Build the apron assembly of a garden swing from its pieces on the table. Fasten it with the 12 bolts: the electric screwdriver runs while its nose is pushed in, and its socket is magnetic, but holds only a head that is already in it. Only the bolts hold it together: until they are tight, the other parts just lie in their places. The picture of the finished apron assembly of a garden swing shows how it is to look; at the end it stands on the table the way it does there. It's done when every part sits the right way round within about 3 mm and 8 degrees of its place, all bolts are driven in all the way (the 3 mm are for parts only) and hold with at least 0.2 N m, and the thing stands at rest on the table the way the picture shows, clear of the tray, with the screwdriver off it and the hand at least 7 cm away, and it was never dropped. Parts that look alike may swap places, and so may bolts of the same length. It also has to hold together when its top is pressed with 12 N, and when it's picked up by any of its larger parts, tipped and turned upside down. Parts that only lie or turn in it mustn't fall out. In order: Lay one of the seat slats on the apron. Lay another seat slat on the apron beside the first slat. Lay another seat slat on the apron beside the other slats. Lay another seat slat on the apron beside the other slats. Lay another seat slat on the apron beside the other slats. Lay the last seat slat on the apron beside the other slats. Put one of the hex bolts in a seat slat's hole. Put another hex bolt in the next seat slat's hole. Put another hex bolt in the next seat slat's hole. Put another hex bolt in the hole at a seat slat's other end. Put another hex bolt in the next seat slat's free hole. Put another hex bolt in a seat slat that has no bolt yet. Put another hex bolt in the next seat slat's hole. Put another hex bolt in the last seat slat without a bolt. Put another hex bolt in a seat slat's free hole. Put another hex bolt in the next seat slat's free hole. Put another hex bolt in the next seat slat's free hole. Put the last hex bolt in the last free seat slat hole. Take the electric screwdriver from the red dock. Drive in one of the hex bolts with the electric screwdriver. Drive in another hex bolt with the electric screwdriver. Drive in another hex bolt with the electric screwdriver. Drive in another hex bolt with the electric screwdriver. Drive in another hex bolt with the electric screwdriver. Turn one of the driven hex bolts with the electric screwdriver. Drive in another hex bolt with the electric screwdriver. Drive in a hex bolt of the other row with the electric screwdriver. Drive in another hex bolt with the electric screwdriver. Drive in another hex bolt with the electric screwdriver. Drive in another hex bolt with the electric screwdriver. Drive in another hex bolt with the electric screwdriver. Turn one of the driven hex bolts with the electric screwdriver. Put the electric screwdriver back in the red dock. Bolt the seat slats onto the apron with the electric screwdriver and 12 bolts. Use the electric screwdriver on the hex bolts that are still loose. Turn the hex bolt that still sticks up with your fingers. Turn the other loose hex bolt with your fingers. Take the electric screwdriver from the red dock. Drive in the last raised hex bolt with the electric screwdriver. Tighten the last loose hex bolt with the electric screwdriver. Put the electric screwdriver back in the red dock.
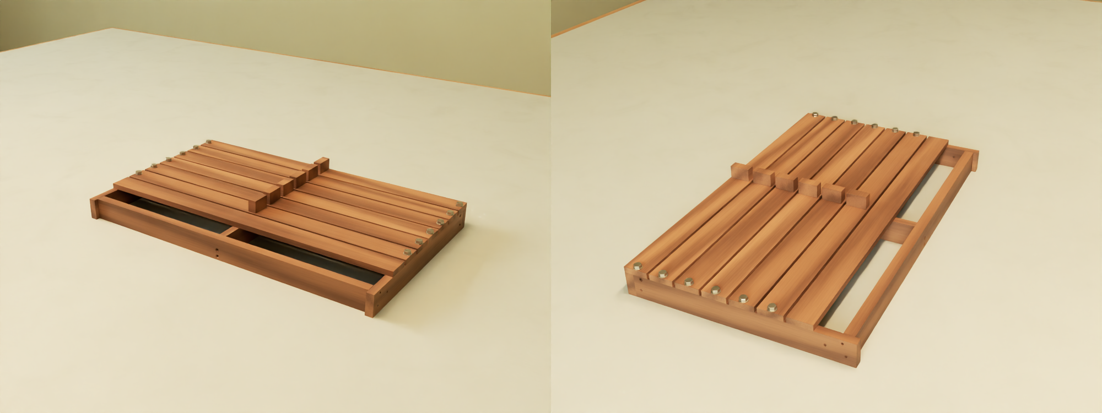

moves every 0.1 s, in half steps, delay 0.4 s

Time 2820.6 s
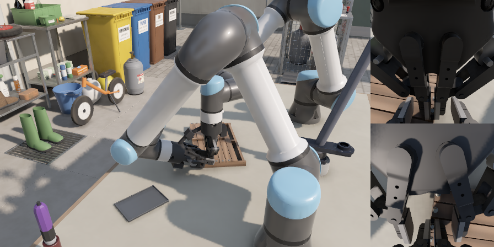C528 R521663488500600500477500597004 L520662488590534525527500404050

hold
hold
hold
hold
hold
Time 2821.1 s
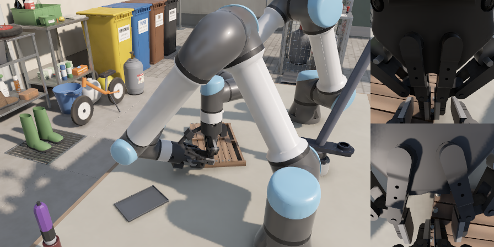C528 R521663488500600500477500597004 L520662488590534525527500404050

hold
hold
hold
L502502499500500500493
hold
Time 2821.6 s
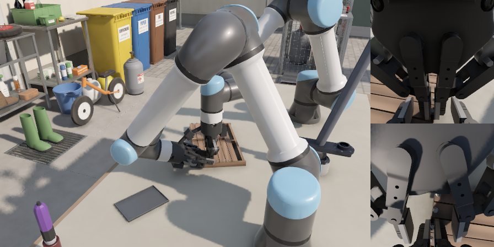C528 R521663488500600500477500597004 L520662488590534525527500404050

L500500500
hold
hold
hold
